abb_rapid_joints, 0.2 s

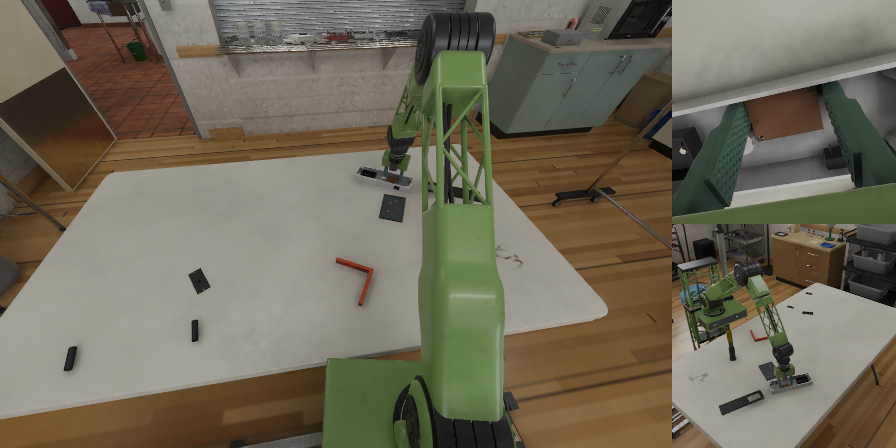R joints 1 51 94 -9 26 27, 973 -35 15, 18 -6 -98, -35 -93 0, 58. Torso joints 587. Base. Head 2 48. Camera 19 197 746, 67 2 -74, 3 -100 0
MoveAbsJ [1.1,51.3,93.5,-8.7,25.6,26.6], vmax, fine, tool0;
g_MoveTo 58.0;
Set_torso [586.8];
Set_base [0.0,0.0,0.0];
Set_head [1.9,47.9];

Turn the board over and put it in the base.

MoveAbsJ [1.2,50.7,93.7,-8.6,26.0,26.4], vmax, fine, tool0;
g_MoveTo 57.9;
